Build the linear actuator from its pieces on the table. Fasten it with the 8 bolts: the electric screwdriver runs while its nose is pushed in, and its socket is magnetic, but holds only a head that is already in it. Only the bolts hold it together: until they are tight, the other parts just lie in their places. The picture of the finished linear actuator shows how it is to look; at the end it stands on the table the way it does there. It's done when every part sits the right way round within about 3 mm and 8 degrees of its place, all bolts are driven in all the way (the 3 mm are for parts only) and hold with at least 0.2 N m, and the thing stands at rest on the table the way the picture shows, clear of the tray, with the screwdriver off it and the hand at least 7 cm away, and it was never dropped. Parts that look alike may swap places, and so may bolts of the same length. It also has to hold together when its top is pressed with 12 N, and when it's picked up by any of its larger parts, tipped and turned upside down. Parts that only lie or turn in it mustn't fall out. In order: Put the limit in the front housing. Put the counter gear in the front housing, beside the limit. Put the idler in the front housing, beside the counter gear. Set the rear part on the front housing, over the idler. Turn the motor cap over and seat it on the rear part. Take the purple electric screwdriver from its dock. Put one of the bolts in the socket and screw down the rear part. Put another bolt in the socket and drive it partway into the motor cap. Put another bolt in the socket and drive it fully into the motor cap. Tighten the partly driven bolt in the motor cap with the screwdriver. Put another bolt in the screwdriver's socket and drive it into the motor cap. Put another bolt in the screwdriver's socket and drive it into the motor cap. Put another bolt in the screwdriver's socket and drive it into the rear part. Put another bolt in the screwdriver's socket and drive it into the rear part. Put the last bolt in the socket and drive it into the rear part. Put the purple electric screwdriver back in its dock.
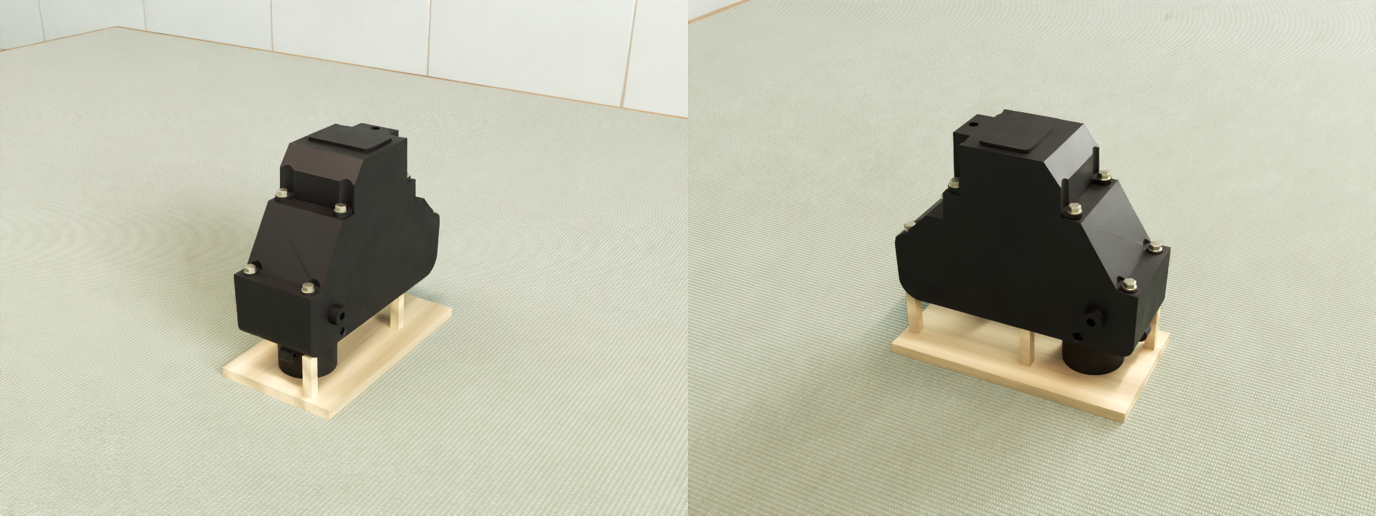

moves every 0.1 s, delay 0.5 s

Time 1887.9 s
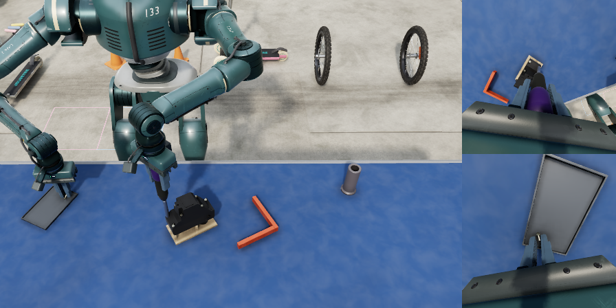C546 R370757452497600499400497494010e315682503 L455709421498600501424498565035e510646472

R500501500500500500497
hold
hold
hold
hold
hold
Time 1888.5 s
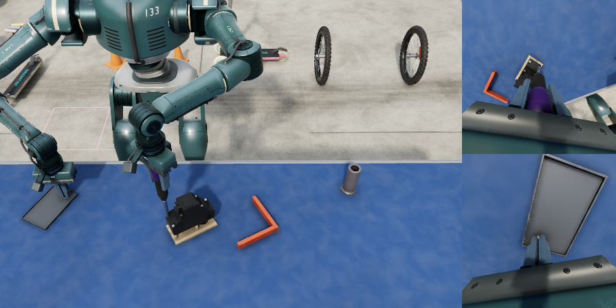C546 R369757451497600498400497494002e315682503 L455709421498600501424498565035e510646472

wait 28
R501498500 L501497500500498501500
R501492500 L502482500500496501500
R500486500 L502480501500496500500
R500484500 L500486501
R500489500
hold
hold
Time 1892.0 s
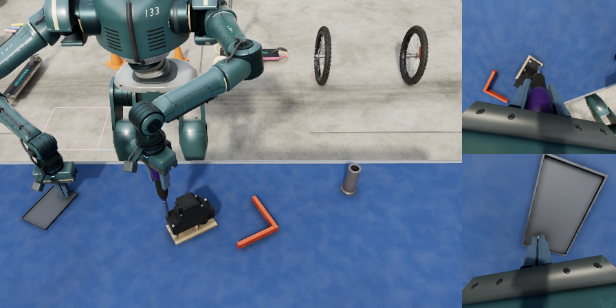C546 R369757452497600499400497494002e315682503 L455708421498600501423498564035e510645472

hold
L500499500
R500500500
hold
hold
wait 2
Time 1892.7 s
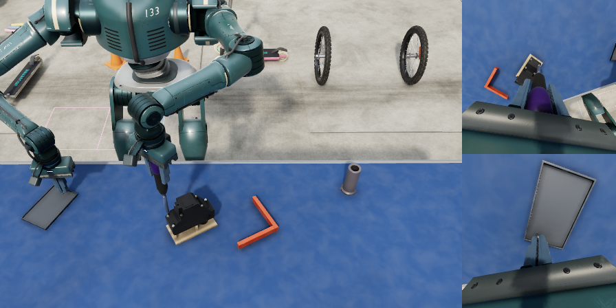C546 R369751452497600498400497494002e314680503 L456703421498600501421498562035e511643473

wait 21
R501499500
R501498500 L500497500
R502497499498500500500 L497495501
R505496496494499499500 L492490502500502500500
R507496493489499498500 L483488504500504500500
R509496491485499498500 L471489506500507500500
R512496490483499498500e496499505 L461491508500510500500
R513496490483499498500 L458491509500511500500
R512495490482499498500 L458492509500511501500
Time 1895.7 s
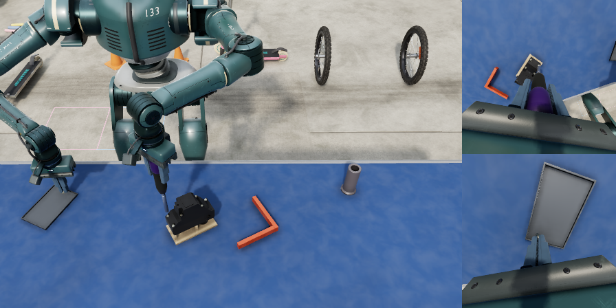C546 R370751451497600497400497494002e314679503 L455703421498600501421498562035e510643473

R512495491482499497500 L457492509500511501500
R512494491483499497500 L457492508500511500500
R513494491483499498500 L457492508500511500500
R513495491482499498500 L457493508499511500500
R512495490482499497500 L457493508499511500500
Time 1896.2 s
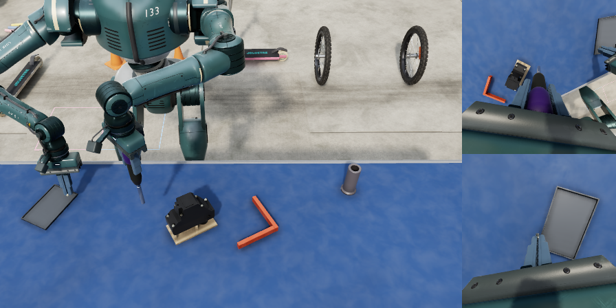C546 R375747447500596471400498493002e312679506 L439698424498600501431498572035e499640470

R511494490482498497500 L460493508500510500500
R511493491482498498500 L465494507500509500500
R512493491483499498500 L473496505500507500500
R513492491483499498500 L483497503500504501500
R512492491482499498500 L493498501500502501500
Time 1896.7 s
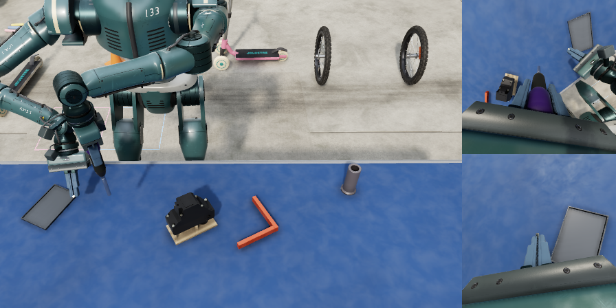C546 R383743442505579438400500492002e312684509 L412694429499600502450498586035e478639470

R512492492482499498500 L498499500
R512492492482499498500
R512492492482499498500
R512493494483499498500
R511493495485499498500
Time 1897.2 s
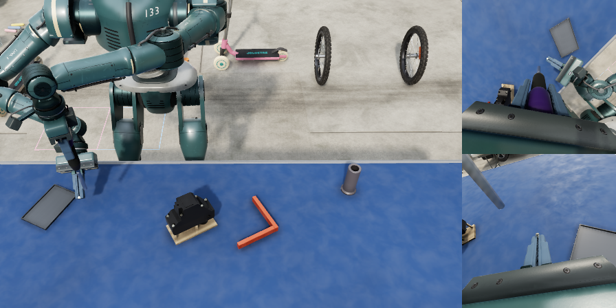C546 R389738438510554417401501489002e314691512 L397692432498600502461497592035e461639474

R509494496487499498500
R505496498492499499500
hold
R500499500499500500500
hold
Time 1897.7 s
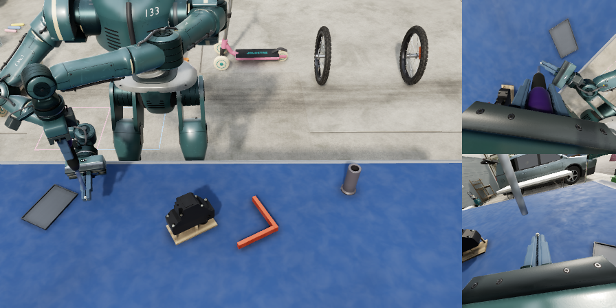C546 R396734435513524404401501487002e320700514 L397692432498600502462497592035e460639474

hold
hold
hold
hold
hold
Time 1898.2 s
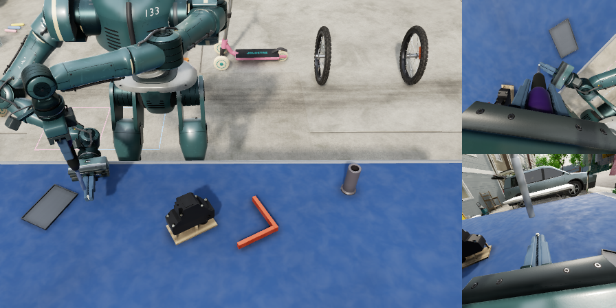C546 R397733434514514402401501486002e322703515 L397692432498600502462497592035e460639474

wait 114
L500500500
L500502500
L500506500
L499511501
L499513501
L500512501
L500509500
L500506500
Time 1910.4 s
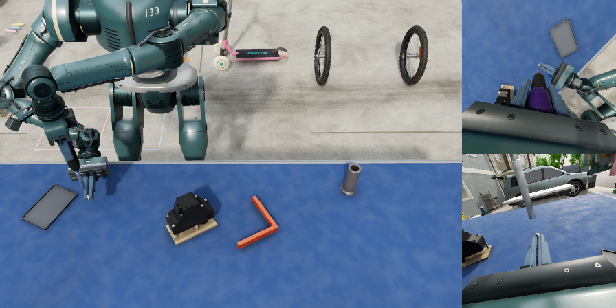C546 R397733434514514402401501486002e322703515 L397693432498600502462497592035e460639474

L500504501
L500502501
L500501500500498500500
R500499500 L500500500500494500500
L500500500500487500500
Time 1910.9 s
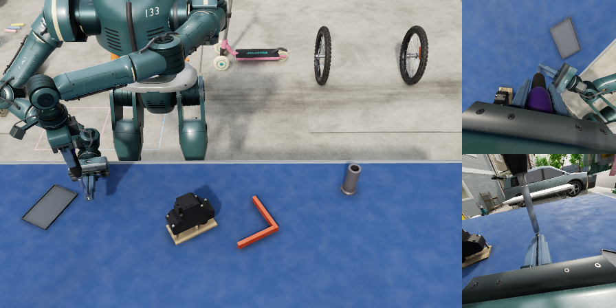C546 R397733434514514402401501486002e322703515 L397699432498600502462497592035e461643474

L500500500500476500500
L501500500500467500500
L501499500499464500500
L501499500500463500500
L500499500500462500500
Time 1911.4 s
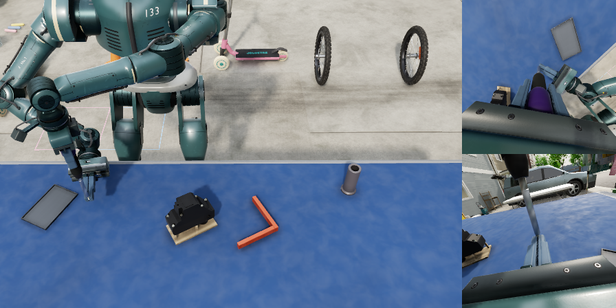C546 R397733434514515402401501486002e322703515 L397700433498600502455497589035e461643473

L500499500500462500500
L500499500500463500500
L500498500500468500500
L500499500500478500500
hold
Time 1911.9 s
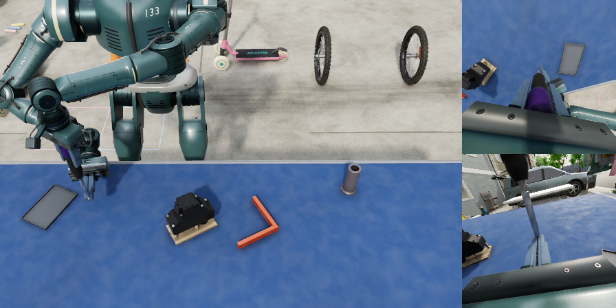C546 R397732434514514402401501486001e322703515 L398700433497600501415497552035e462643473

L500500500499505501500
L500500500499512501500
hold
L499499499500502500500
hold
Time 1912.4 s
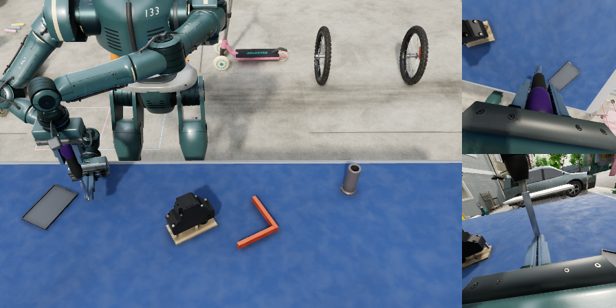C546 R397733434514514402401501486001e322703515 L399700434498600499400498492035e461642474

hold
hold
hold
hold
hold
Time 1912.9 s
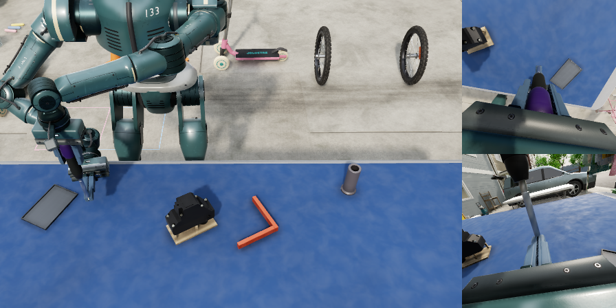C546 R397733434514514402401501486002e322703515 L399701433498600499400498503035e461642474

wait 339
R500500500500500500514
R500500500500500500508
hold
hold
R499500503
R499501510 L501497501
R497500516501500500500 L503492501500501500500
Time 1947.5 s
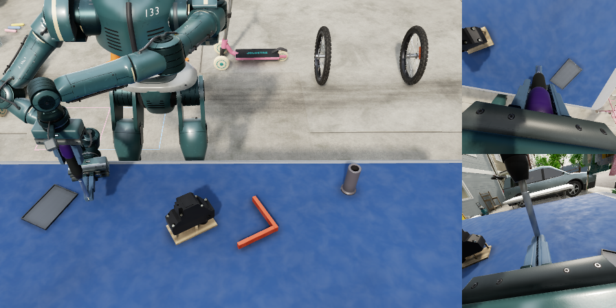C546 R397733434514514402401501486005e322703515 L399701433498600499400498503035e461642474

R493495520503500500500 L507483500500502500500
R490492519505500501500 L515478498500503500500
R489490514506500502500 L527477498500506500500
R491490508505500501500e487485501 L538478499500508500500
R495494503503500500500 L543478499500510500500
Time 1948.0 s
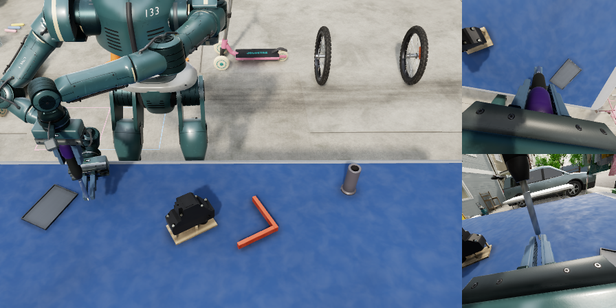C546 R397733436514514402401501486009e322703516 L399700433497600499400497503035e462642473

L544479498501510500500
L543479497501510500500
L542478496500510500500
L542476497500510500500
L541474498500510500500
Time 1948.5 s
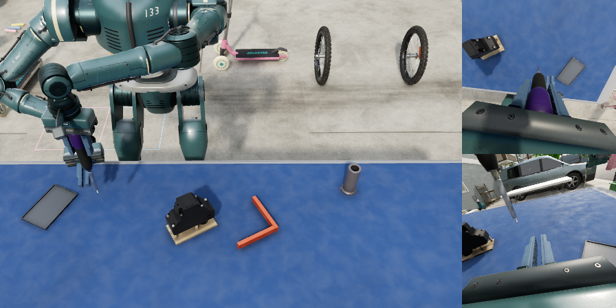C546 R392729444514523404401501486009e315697520 L410690432497600499401498512035e474636471

L542474499500509499500
L542474499500509499500
L542475500500509500500
L541482500500509500500
L540496500501509500500e528500511
